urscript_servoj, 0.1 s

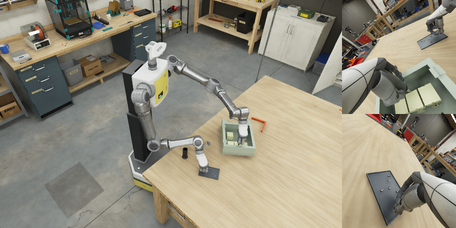R joints 14 13 -21 94 -18 -90 71, 603 -295 19, 0 0 -100, 67 -75 0, 0, tips 19 44 122, 20 56 123, 7 48 68, -11 46 61. L joints 67 19 -60 56 76 -55 -22, 783 1 126, 1 8 -100, -44 90 7, 21, tips 15 -31 133, 27 -68 134, 6 -69 133, -11 -46 60. Torso joints 775. Base. Camera 844 -1337 1554, -32 66 -68, 91 42 -1
servoj([0.2530, 0.2321, -0.3653, 1.6437, -0.3081, -1.5775, 1.2305]) # right
rq_move(255) # right
set_thumb([0.019, 0.044, 0.122]) # right
set_index([0.020, 0.056, 0.123]) # right
set_middle([0.007, 0.048, 0.068]) # right
set_ring([-0.011, 0.046, 0.061]) # right
servoj([1.1701, 0.3329, -1.0499, 0.9837, 1.3265, -0.9514, -0.3826]) # left
rq_move(203) # left
set_thumb([0.015, -0.031, 0.133]) # left
set_index([0.027, -0.068, 0.134]) # left
set_middle([0.006, -0.069, 0.133]) # left
set_ring([-0.011, -0.046, 0.060]) # left
set_torso([0.775])
set_base([0.000, 0.000, 0.0000])

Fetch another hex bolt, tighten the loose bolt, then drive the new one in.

servoj([0.2671, 0.2442, -0.3750, 1.6906, -0.3100, -1.6071, 1.1824]) # right
set_thumb([0.021, 0.048, 0.121]) # right
set_index([0.020, 0.052, 0.121]) # right
servoj([1.1741, 0.3510, -1.0466, 1.0197, 1.3164, -0.9629, -0.3584]) # left
rq_move(239) # left
set_thumb([0.008, -0.065, 0.119]) # left
set_index([0.024, -0.054, 0.129]) # left
set_middle([0.006, -0.053, 0.126]) # left
set_ring([-0.011, -0.046, 0.061]) # left
set_base([0.000, 0.000, 0.0006])
